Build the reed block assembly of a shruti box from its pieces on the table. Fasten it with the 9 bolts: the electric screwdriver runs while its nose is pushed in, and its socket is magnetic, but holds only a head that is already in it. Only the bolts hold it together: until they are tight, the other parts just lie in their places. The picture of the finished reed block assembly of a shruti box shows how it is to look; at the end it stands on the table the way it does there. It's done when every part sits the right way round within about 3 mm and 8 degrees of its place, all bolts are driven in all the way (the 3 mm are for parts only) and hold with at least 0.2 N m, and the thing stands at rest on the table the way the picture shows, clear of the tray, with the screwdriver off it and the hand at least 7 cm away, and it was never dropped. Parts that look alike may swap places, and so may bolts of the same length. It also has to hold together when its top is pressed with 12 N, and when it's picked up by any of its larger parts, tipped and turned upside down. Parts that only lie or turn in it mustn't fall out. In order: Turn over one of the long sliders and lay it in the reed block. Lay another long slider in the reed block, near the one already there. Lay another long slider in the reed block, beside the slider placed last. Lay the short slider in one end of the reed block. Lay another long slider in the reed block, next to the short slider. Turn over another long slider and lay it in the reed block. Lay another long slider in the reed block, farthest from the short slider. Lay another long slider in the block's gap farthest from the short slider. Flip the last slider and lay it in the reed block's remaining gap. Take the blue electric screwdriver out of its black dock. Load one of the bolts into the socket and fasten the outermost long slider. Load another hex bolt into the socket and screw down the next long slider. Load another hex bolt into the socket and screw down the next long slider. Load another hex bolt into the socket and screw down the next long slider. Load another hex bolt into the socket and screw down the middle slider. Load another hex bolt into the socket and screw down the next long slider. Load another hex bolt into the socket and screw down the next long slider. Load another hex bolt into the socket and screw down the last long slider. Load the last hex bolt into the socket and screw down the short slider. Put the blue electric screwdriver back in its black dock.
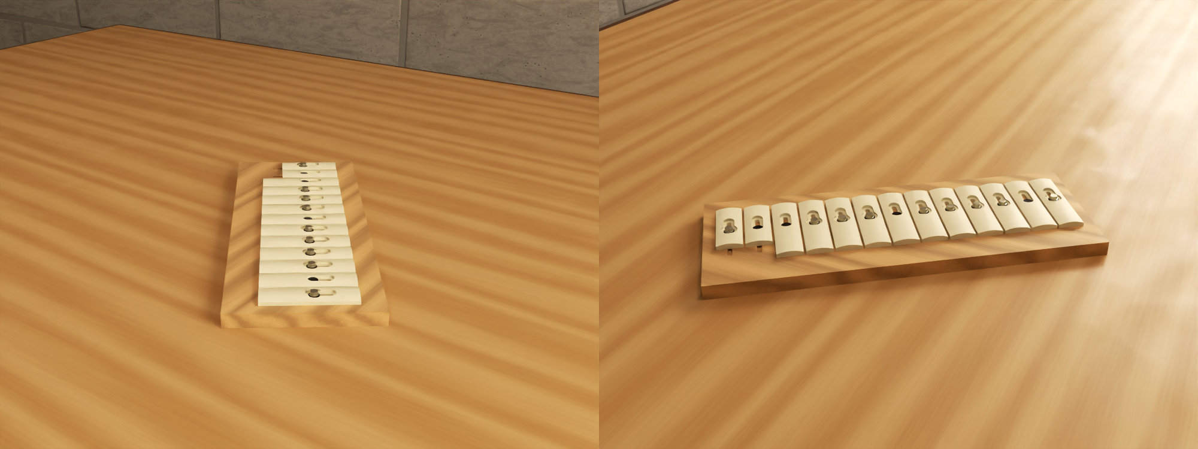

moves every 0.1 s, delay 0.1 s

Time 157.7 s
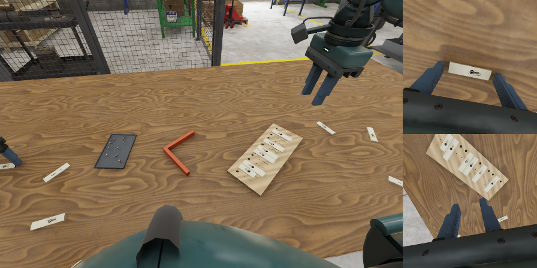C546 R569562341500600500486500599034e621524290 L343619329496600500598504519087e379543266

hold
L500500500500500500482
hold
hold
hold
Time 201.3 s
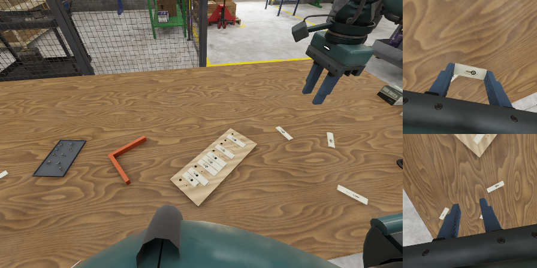C546 R569562341500600500486500599034e620524290 L385605287501600499578498437053e368538216

L555500512
L553501512e499499535
Re500500500 L552501513501501499500
L552501512e503498542
L553500512500501500500
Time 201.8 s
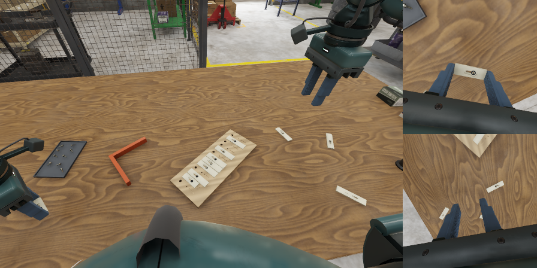C546 R569562341500600500486500599034e621524290 L410606293502600499577498436053e368540235

L553497513
L553500512500501500500e515500552
Re499504500 L552499512501502500500
L551500512e523499552
Re499505500 L551500512500501500500
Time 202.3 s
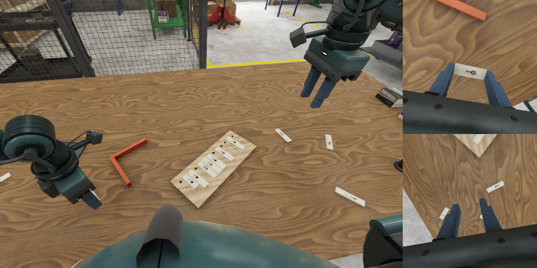C546 R569563341500600500486500599034e620526290 L438606300501600499575499434053e377540263

L552498513
L553502512500501500500
L553504513
L553503514501501500500
L552504513
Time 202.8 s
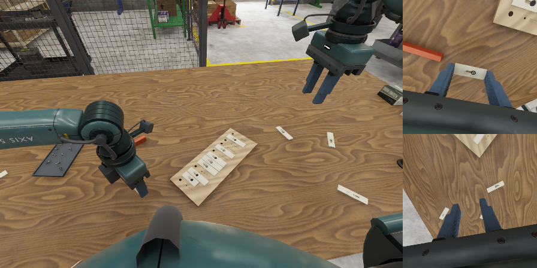C546 R569561341500600500486500599034e620524289 L469605308500600499574500433053e398540287

L551507512501501499500
L547509511501502499500
L533506508
L519503505
L507500502
